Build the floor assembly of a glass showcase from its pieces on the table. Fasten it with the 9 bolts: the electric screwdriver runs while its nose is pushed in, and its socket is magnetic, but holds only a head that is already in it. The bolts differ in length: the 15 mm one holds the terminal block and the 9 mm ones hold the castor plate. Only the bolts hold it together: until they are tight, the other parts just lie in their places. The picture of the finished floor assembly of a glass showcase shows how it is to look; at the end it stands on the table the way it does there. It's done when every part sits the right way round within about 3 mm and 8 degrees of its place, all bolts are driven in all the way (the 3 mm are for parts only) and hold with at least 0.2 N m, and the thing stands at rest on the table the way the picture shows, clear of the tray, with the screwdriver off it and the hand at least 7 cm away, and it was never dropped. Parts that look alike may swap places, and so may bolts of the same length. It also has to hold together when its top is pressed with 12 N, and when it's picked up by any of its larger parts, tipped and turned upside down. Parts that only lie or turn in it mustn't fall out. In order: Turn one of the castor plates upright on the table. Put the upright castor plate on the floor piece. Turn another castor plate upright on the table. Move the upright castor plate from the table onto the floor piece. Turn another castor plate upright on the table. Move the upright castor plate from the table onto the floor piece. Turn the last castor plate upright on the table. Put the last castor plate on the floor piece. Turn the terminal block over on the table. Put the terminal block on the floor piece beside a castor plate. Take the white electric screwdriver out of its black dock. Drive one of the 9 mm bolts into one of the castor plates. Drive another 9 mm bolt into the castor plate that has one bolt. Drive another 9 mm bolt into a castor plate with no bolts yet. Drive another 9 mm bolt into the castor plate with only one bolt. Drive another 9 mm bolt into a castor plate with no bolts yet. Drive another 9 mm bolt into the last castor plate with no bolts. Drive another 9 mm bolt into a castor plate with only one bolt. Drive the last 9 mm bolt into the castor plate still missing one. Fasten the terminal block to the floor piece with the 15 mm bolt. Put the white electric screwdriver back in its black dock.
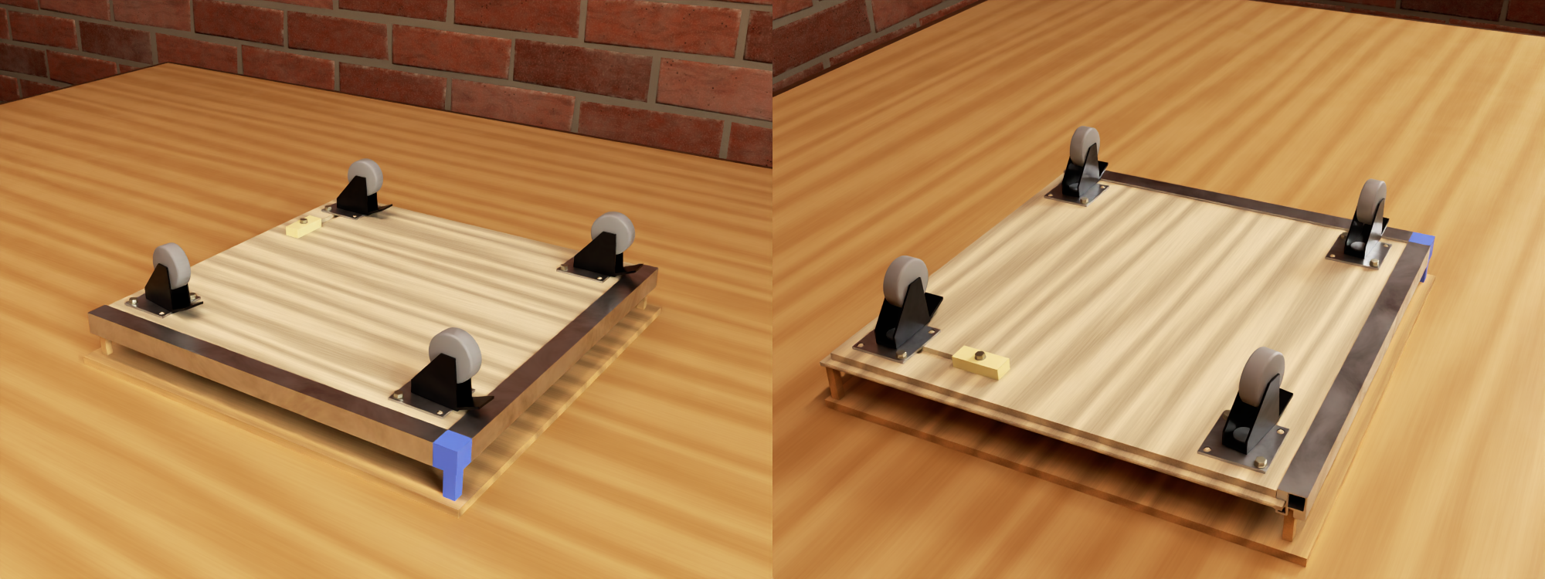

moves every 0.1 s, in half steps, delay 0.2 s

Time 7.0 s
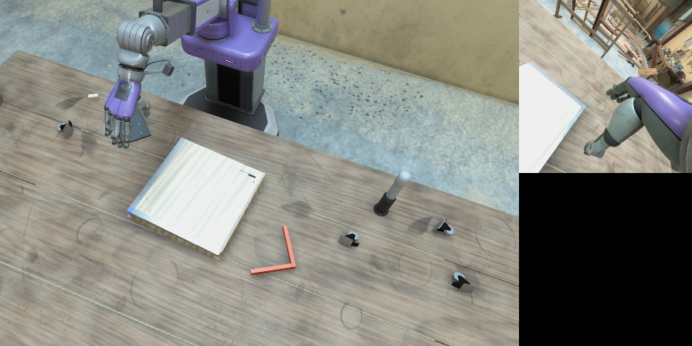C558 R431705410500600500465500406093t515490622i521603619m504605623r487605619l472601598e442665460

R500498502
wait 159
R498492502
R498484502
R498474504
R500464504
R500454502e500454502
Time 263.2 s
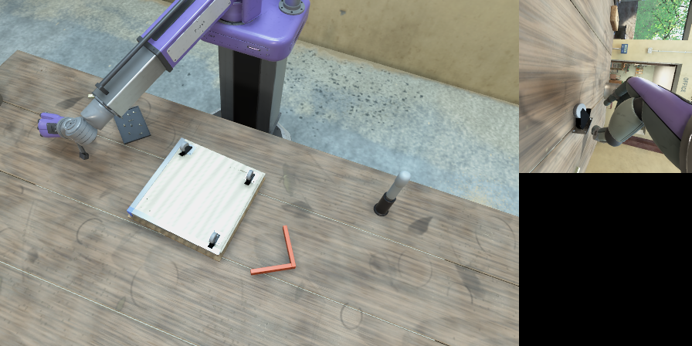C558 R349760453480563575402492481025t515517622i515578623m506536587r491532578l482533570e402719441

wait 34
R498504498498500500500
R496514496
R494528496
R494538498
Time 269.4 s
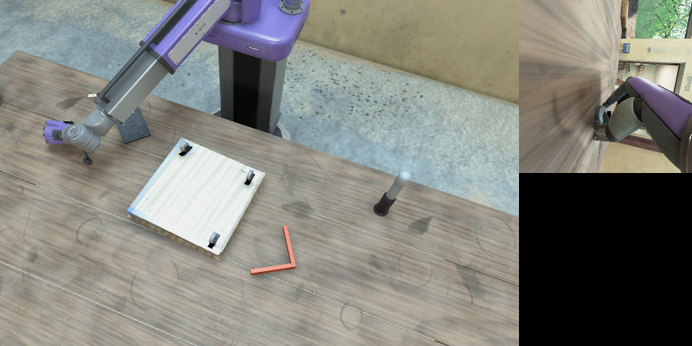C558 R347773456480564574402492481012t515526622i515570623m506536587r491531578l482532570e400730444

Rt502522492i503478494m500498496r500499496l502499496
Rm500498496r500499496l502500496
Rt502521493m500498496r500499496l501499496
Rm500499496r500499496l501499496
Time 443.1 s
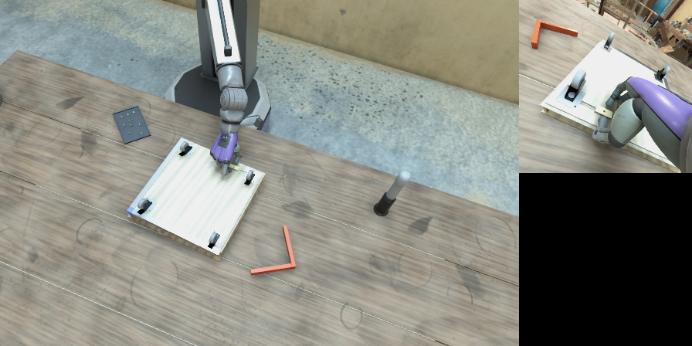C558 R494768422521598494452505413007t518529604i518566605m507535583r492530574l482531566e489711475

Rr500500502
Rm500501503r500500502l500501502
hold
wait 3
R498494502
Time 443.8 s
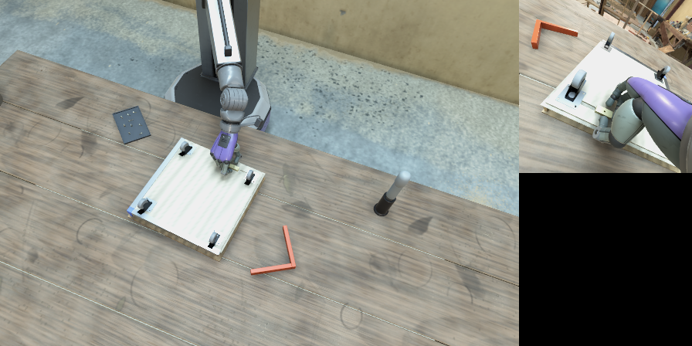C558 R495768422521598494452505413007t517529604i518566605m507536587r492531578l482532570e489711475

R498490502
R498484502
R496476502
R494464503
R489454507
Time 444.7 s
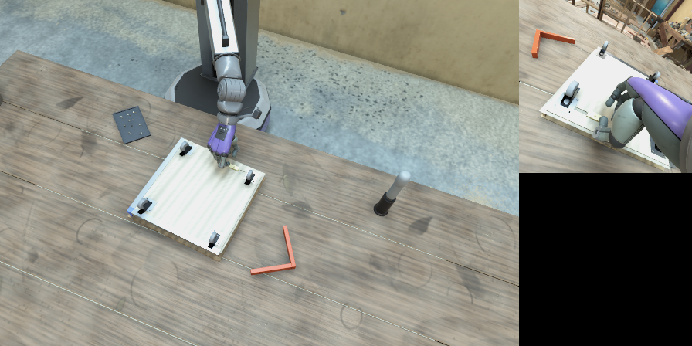C558 R491757423521598494452505413007t517529604i518566605m507536587r492531578l482532570e485701478

R481492514
hold
hold
hold
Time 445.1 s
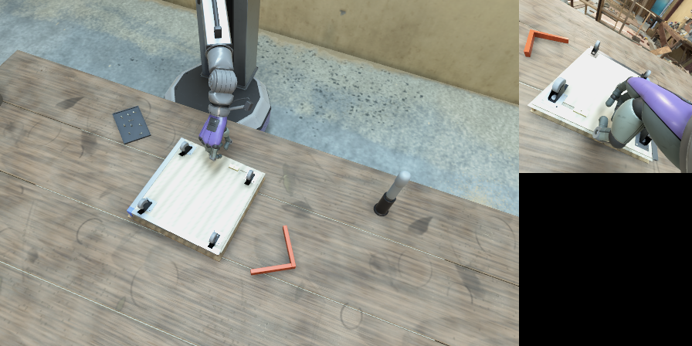C558 R486755427521598494452505412007t517529604i518566605m507536587r492531578l482532570e482700481

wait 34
Rt500498503i499503504m499501503r500500501
Rt501490510i498515512m499507515r499502512l500501505
Rt501476516i500527514m497531531r497518532l497510521
Rt500470514i503528509m497552531r496550541l492537534
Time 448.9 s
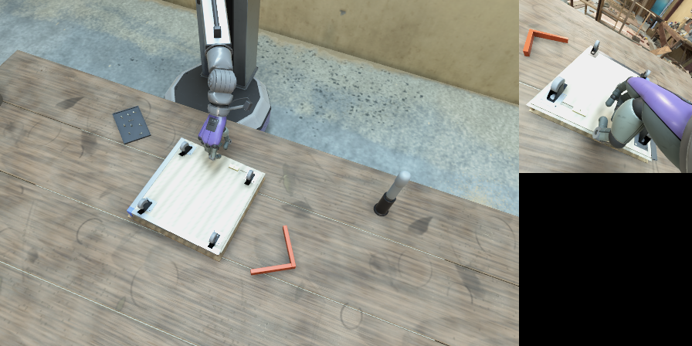C558 R486755427521598494452505412014t518526608i517571611m506538592r491531581l482533571e482700481

Rt498473508i505522502m499551520r497564528l489558525
Rt497483502m501533506r499550510l493553508
Rm501520500r500529498l499532495
Rm500512499l501514494
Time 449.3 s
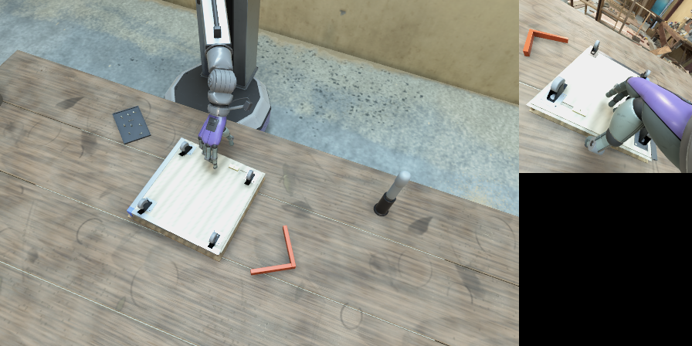C558 R486755427521598494452505412090t517493623i521602619m504593624r487593622l471586605e482700481

Rr500506498l500507496
Rl500504498
hold
hold
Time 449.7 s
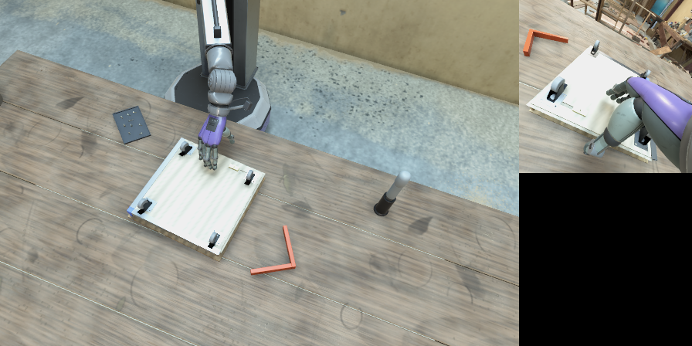C558 R486755427521598494452505412093t515490622i521603619m504605623r487605619l472601598e482700481

hold
R501492506500498504500
R507488513499494508500
R518480522501488516500
R528476530502482522500
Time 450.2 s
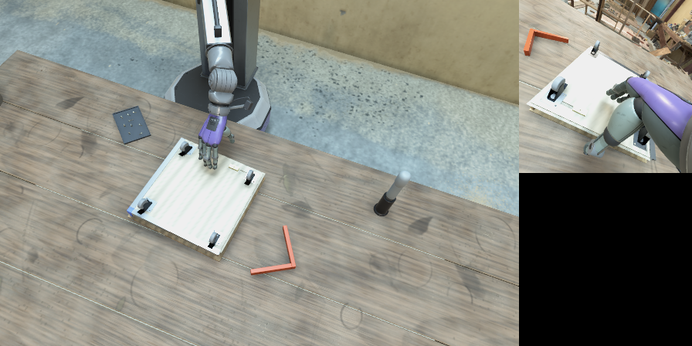C558 R486754428518598494454503412093t515490622i521603619m504605623r487605619l472601598e483699482

R533474535504480528500
R533472535503480530500
R533470537503480530500
R533470537503480530500
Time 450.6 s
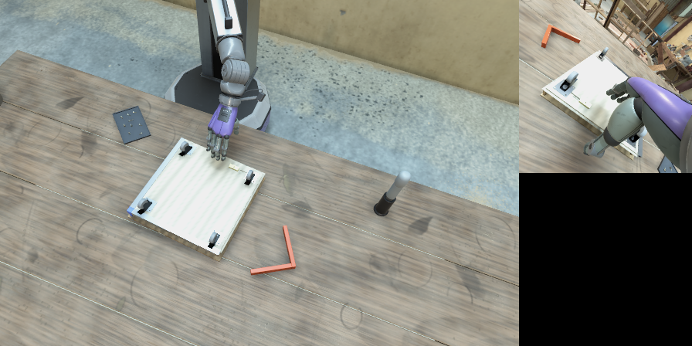C558 R492749434499600498466497406093t515490622i521603619m504605623r487605619l472601598e493695488

R535470537503480530500
R535470537503480530500
R535472537501480532500
R535470539501480532500
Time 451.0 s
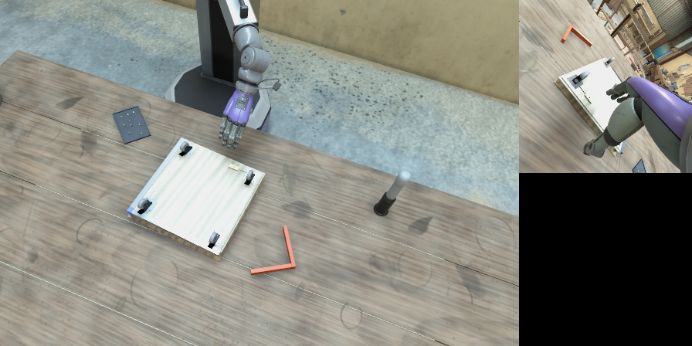C558 R499742442476597498482493402093t515490622i521603619m504605623r487605619l472601598e504691495

R533470537501482530500
R531472537501482530500
R533474537501482532500
R535474537501484534500
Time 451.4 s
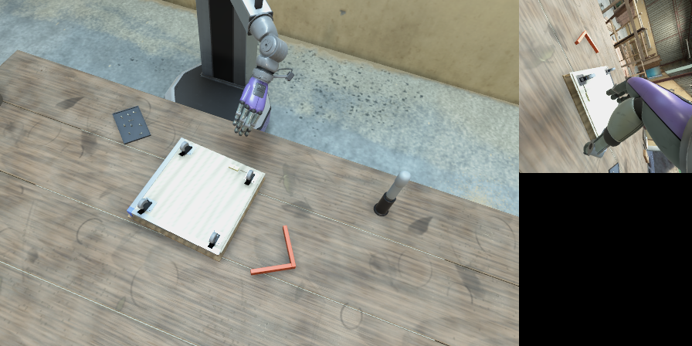C558 R506736450455589494498492400093t515490622i521603619m504605623r487605619l472601598e515689504

R537474539501484534500
R535474541499484532500
R535474541499484534500
R533472539499486534500
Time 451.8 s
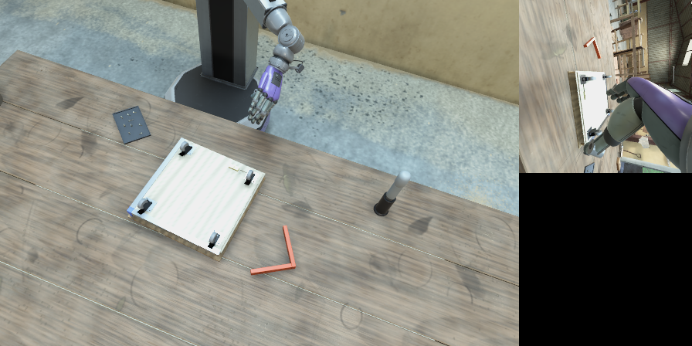C558 R513730458435575487512493401093t515490622i521603619m504605623r487605619l472601598e526688513

R533472539499486534500
R531474541497486534500
R532474543497488534500
R531474543497488534500
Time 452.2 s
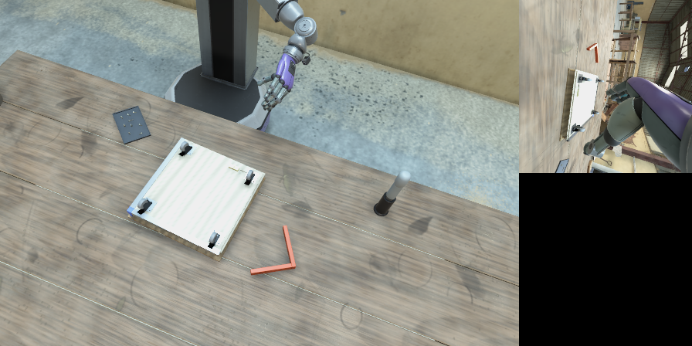C558 R520724466420556477525496403093t515490622i521603619m504605623r487605619l472601598e535690524

R532474543495488536500
R535474541495490536500
R535474539495492534500
R531474537493492534500
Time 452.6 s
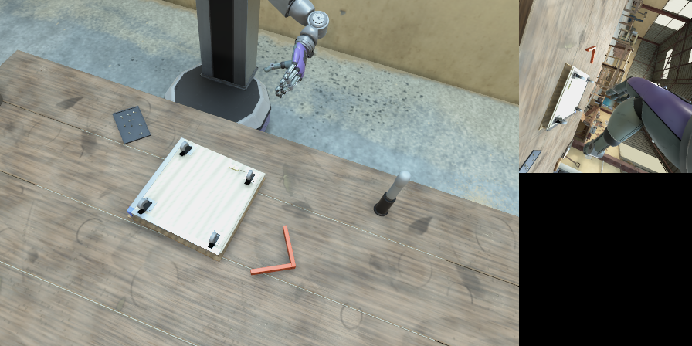C558 R527718474411533469534501406093t515490622i521603619m504605623r487605619l472601598e544692534

R523480532494492528500
R516486523494496520500
R509492513497498512500
hold
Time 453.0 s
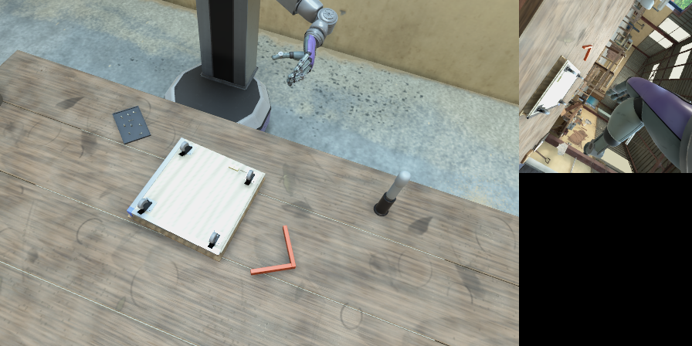C558 R532713481408513463538504408093t515490622i521603619m504605623r487605619l472601598e549696542

R498498502
hold
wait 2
B501505500
B504513500
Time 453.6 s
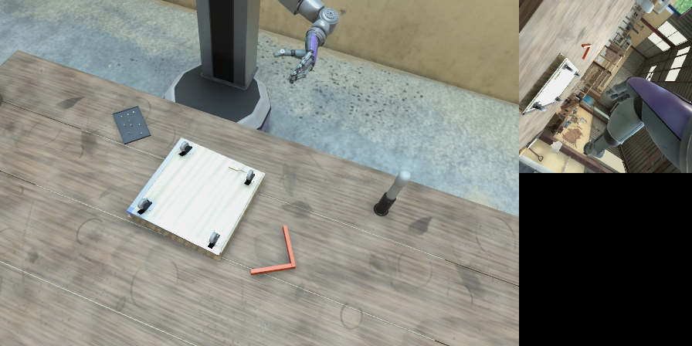C558 R533712481408511462538505408093t515490622i521603619m504605623r487605619l472601598e550696542

B507522500
B509531500
B512540500
B514547501
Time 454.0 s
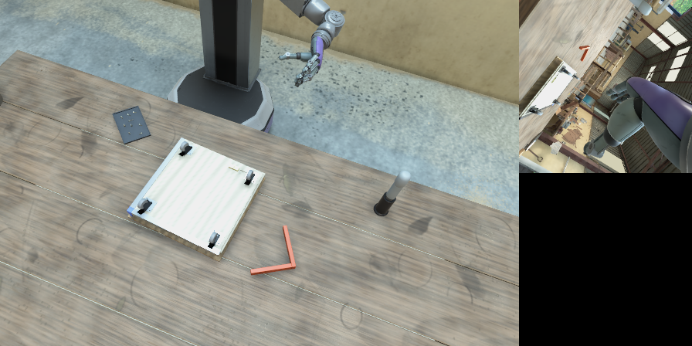C558 R540712476408511462538504408093t515490622i521603619m504605623r487605619l472601598e557696536

B516553501
B517557500
B518562500
B519564501
